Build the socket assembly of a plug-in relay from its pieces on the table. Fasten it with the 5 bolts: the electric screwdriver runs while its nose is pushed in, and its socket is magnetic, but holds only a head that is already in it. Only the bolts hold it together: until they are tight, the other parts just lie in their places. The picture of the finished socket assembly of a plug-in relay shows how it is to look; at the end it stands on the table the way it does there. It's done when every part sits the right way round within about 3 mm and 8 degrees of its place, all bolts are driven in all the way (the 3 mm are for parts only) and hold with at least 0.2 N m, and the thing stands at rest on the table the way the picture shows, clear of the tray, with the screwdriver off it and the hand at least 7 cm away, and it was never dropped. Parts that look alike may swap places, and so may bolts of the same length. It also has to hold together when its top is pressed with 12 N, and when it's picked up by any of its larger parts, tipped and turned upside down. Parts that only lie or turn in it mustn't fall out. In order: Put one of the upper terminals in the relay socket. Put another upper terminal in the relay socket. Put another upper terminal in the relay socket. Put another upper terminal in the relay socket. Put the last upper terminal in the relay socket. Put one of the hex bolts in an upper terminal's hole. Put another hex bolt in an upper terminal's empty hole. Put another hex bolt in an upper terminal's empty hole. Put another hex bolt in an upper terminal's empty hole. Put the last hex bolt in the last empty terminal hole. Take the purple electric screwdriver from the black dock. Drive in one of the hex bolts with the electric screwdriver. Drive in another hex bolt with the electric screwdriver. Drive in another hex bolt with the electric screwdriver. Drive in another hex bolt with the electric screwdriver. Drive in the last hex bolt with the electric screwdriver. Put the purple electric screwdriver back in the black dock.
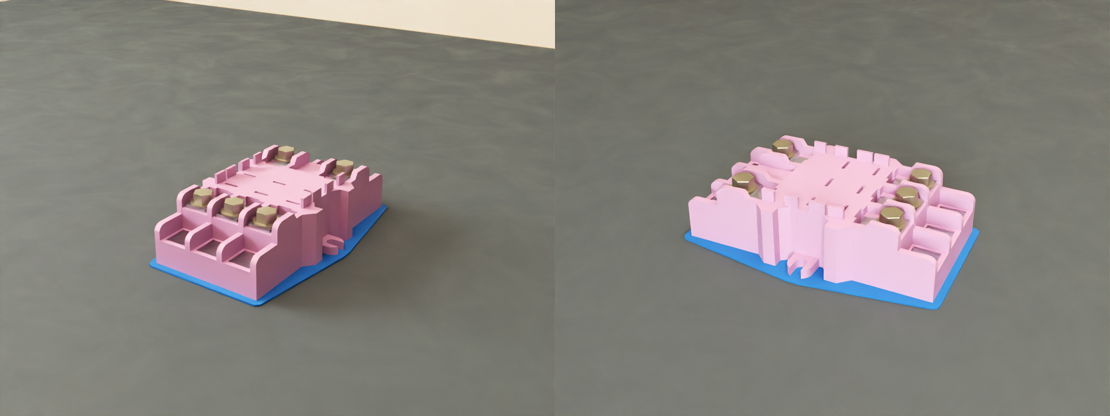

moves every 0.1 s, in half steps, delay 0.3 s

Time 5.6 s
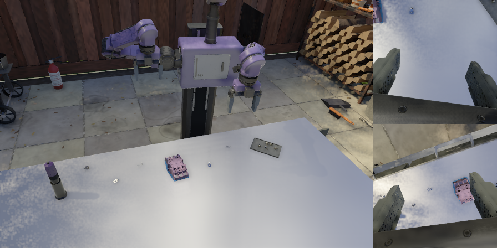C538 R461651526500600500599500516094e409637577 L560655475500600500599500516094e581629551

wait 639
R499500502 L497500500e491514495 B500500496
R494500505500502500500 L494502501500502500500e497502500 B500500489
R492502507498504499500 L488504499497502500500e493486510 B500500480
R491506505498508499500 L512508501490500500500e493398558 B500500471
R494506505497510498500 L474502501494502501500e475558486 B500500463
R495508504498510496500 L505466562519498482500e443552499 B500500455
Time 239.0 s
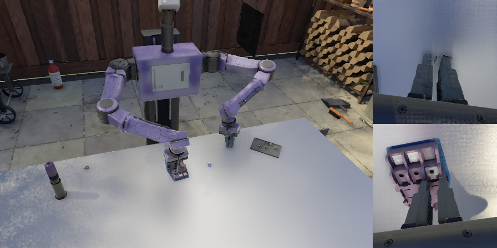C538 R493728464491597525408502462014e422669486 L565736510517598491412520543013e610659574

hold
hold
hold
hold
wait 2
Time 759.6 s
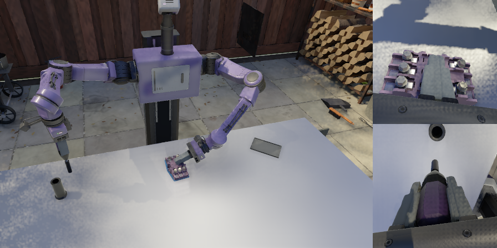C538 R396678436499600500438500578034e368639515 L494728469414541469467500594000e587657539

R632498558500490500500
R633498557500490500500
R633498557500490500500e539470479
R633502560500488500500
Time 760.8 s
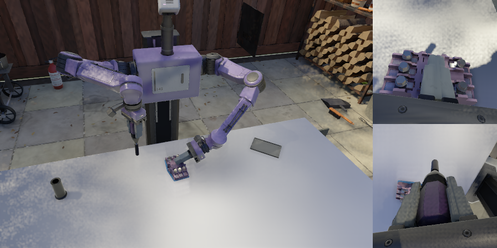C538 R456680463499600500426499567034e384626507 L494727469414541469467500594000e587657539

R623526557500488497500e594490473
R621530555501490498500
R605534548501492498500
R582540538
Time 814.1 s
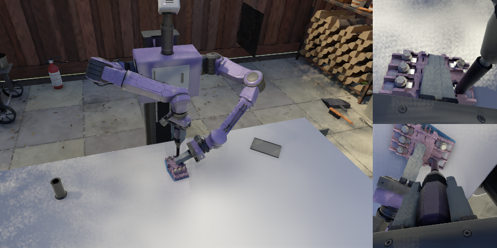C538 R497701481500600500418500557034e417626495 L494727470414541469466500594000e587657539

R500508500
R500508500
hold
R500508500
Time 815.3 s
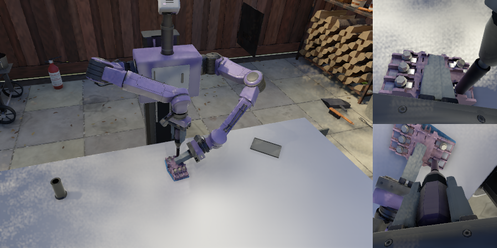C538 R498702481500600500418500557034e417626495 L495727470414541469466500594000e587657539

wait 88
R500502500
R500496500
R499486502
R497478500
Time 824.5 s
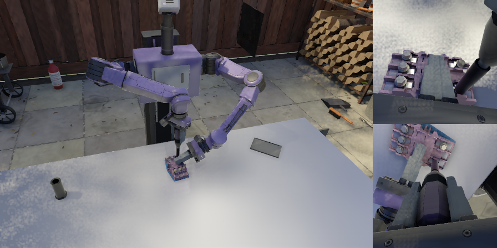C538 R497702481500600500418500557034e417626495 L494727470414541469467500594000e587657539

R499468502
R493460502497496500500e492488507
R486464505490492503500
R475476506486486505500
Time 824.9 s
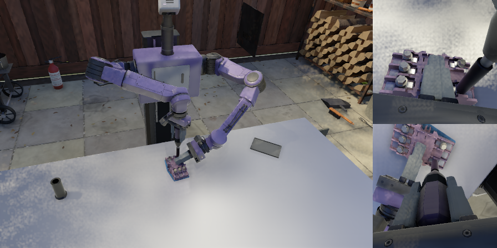C538 R497700481500600501418500557034e416626495 L495728469414541469467500594000e587657539

R467488507484482505500
R463498509481480505500
R463504509481480505500
R470508510485484503500
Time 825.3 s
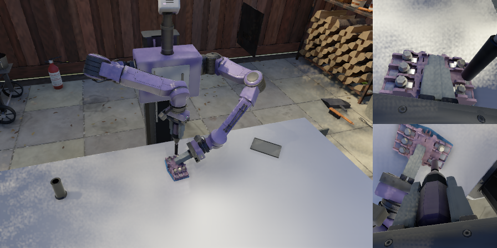C538 R495695482499600496415501553034e414623497 L495727470414541469466500594000e587657539

R481508505
R492506501496496502500
hold
hold
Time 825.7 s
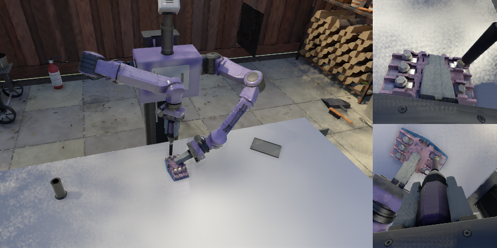C538 R489696483497599486410504544034e409622499 L494727470414541469467500594000e587657539

hold
hold
hold
hold
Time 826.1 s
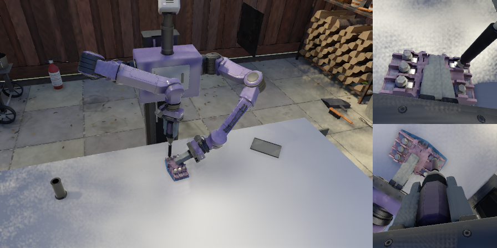C538 R489697483497599485410504543034e409622499 L495727470414541469466500594000e587657539

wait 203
R500500500
R500504500
hold
hold
hold
hold
hold
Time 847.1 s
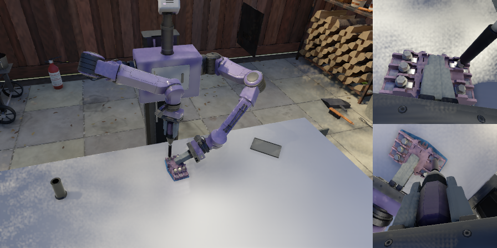C538 R489697483497599485410504543034e409622499 L494727470414541469466500594000e587657539

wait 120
R500500500
R502504501
R502508501
R501508498
R500508497
hold
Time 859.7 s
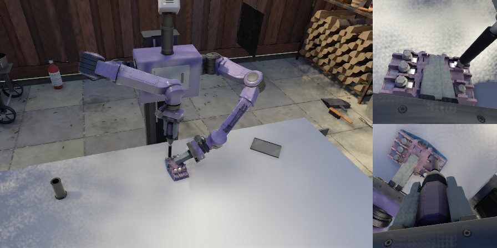C538 R489698483497599485410504543034e409622499 L494727470414541469466500594000e587657539

R498504499
R498502499
hold
R500500500
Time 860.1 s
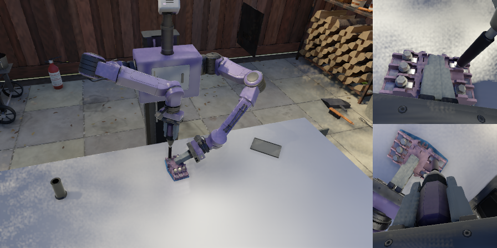C538 R489700482497599485410504543034e409623498 L494727470414541469466500594000e587657539

hold
hold
hold
hold
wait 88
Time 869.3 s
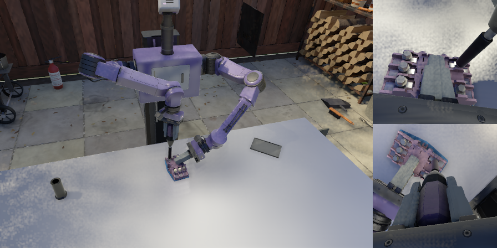C538 R489700482497599485410504543034e409623498 L494727470414541469467500594000e587657539

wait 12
R499496502
R499494502
R500492500501500498500
R500490497504500498500
R500492493508500499500
R499496489511500499500e492518491
R498498486511500499500
R497498485512500497500
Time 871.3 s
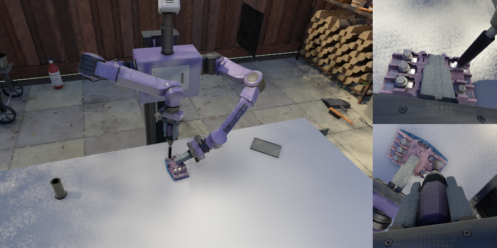C538 R489699482497599486410504543034e409623498 L494727470414541469467500594000e587657539

R497496485512500497500
R498496486512500497500
R498496486511500499500
R500494487508500499500
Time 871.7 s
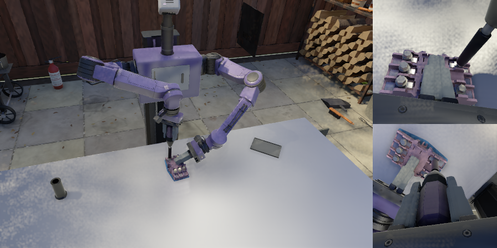C538 R488699480498600493410502543034e408626497 L494727469414541469466500594000e587657539

hold
hold
hold
hold
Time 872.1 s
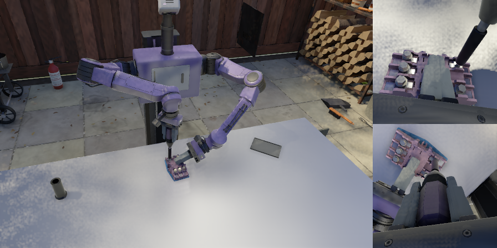C538 R488699477499600499410500543034e407628496 L495727469414541469466500594000e587657539

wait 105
R499500502
R499502502
R499504502
R499504502
R499504502
R500504500
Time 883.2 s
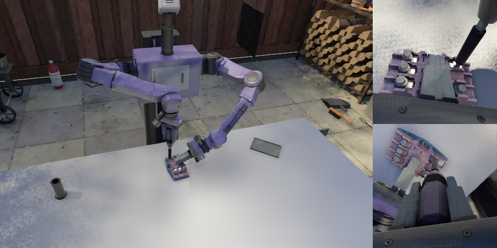C538 R488699477500600499410500543034e407628496 L495727470414541469466500594000e587657539

R500504500
R500508500
R500510500
R500510500
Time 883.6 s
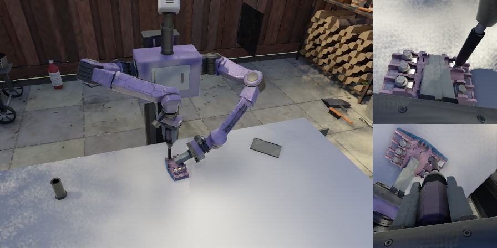C538 R488700477500600499410500543034e407628495 L494727470414541469467500594000e587657539

R500510500
hold
R500510500
hold
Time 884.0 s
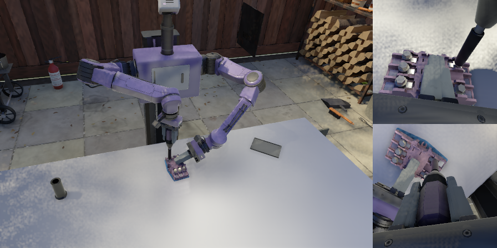C538 R488700477499600499410500543034e407628495 L494727470414541469466500594000e587657539

R498508499
R498508499
hold
R500510500
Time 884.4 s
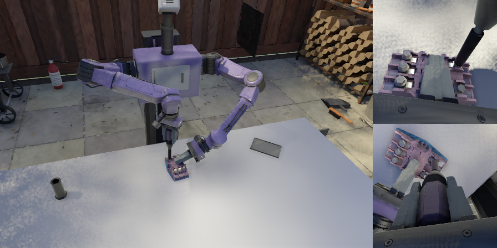C538 R488701477499600499410500543034e407628495 L494727470414541469467500594000e587657539

hold
R500510500
R500510500
hold
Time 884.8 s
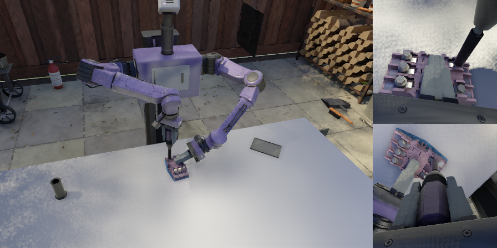C538 R488701477500600499410500543034e407629495 L494727470414541469467500594000e587657539

R500510500
hold
R500512500
hold
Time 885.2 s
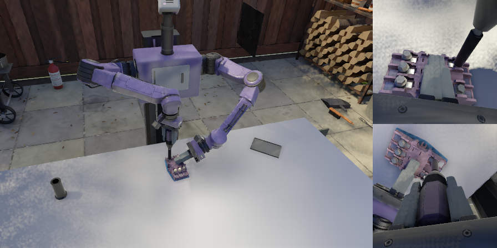C538 R488701477499600499410500543034e407629495 L494727470414541469466500594000e587657539

hold
hold
R500510497
hold
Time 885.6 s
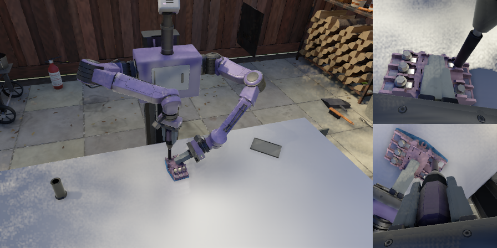C538 R488701478499600499410500543034e407629495 L494727470414541469467500594000e587657539

hold
hold
hold
R500508500
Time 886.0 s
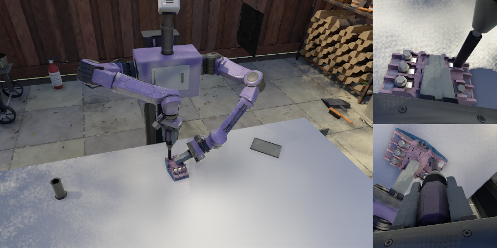C538 R488702477499600499410500543034e407629495 L494727470414541469466500594000e587657539

hold
hold
hold
hold
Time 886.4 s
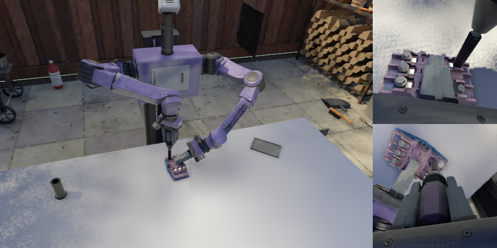C538 R488702477499600500410500543034e407629495 L494727470414541469467500594000e587657539

hold
hold
hold
hold
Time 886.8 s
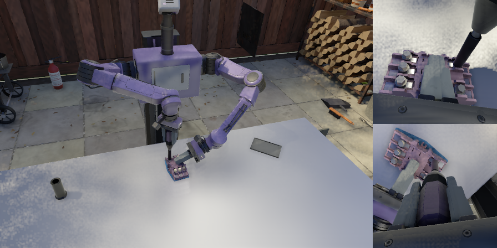C538 R488702477500600499410500543034e407629495 L494727470414541469466500594000e587657539

hold
hold
hold
hold
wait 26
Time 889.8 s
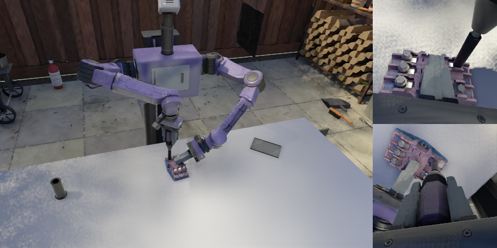C538 R488702477499600499410500543034e407629495 L494727470414541469467500594000e587657539

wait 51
R500506500
R500502500
R500498500
R498488499
R500480500
R500470500
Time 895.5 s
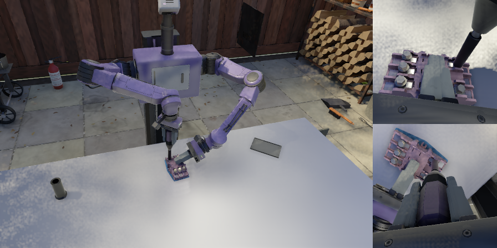C538 R488702477499600499410500543034e407629495 L494727470414541469466500594000e587657539

R502454501
R502444501e497484510
R504444498
R504450488500502500500
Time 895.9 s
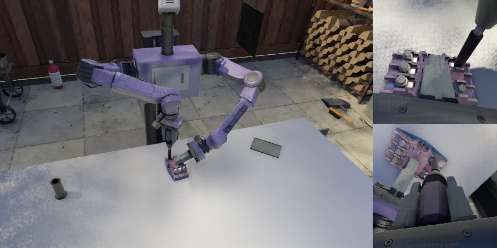C538 R488700477500600500410500543034e407628496 L495728469414541469467500594000e587657539

R511462473500506500500
R517478455500510500500
R522490441500514500500
R526496434500514500500
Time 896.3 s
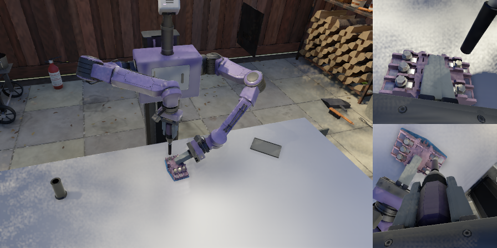C538 R488691477500600499410500543034e407625497 L494727470414541469467500594000e587657539

R526498434500514500500
R523500437500514500500
R520506447500512500500
R514518465e521520486
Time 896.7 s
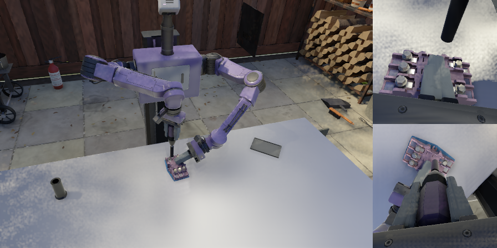C538 R491689468499600500413499549034e412625496 L495727470414541469466500594000e587657539

R509528482
R502532494498502499500
R500530497
R497522500
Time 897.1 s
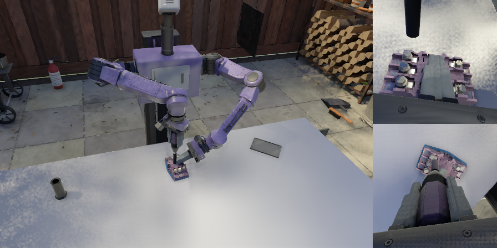C538 R495690459499600501416499555034e419627495 L495727470414541469466500594000e587657539

R500514500
hold
hold
hold
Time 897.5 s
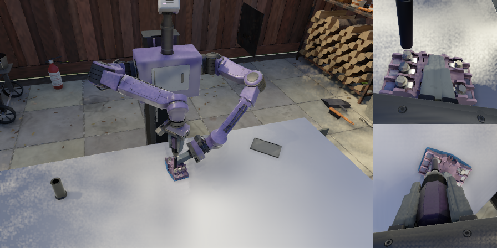C538 R495695458500600500417500556034e419630493 L494727469414541469467500594000e587657539

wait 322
R499498502500506500500
R499498502500516500500
R499498502500528500500
R502498501500536500500
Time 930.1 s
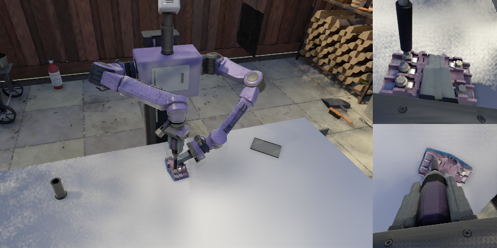C538 R495696458500600500417500556034e419630493 L495727470414541469467500594000e587657539

R502498501500538500500
R502498501500536500500
R499498502500528500500
R499498502
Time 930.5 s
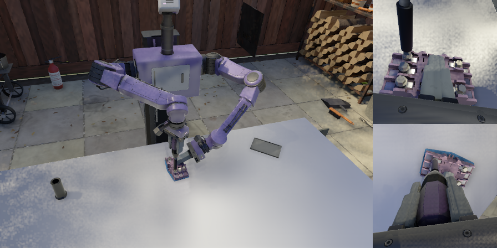C538 R495696458500600500426500568034e419629493 L494727470414541469467500594000e587657539

hold
hold
hold
hold
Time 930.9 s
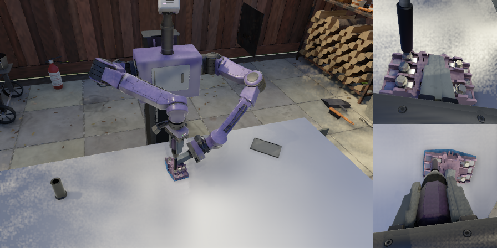C538 R495696458500600500437500578034e420627494 L495727470414541469467500594000e587657539

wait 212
R500500500
R502506501
R502508501
R502506501
hold
hold
hold
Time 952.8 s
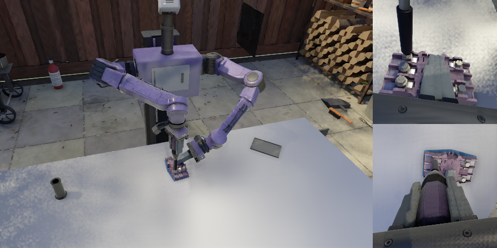C538 R495697458500600500437500578034e420627494 L494727470414541469467500594000e587657539

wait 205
R499500502
R499506502
R499508502
R499510502
R499506502
R500504503e497508498
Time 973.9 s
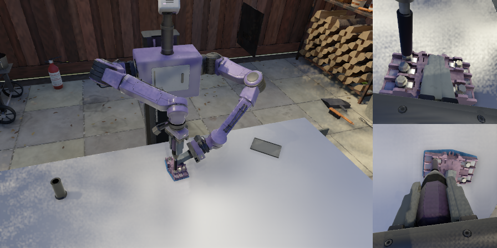C538 R495698458500600500437500578034e420627494 L495727470414541469467500594000e587657539

R499504502
hold
R499506502
hold
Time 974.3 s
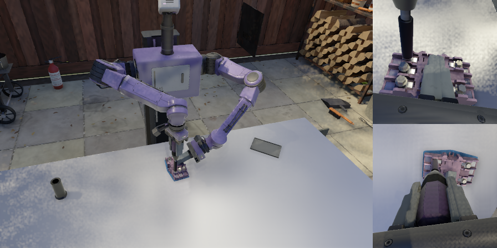C538 R495700458500600500437500578034e420628494 L495727470414541469466500594000e587657539

hold
hold
hold
hold
hold
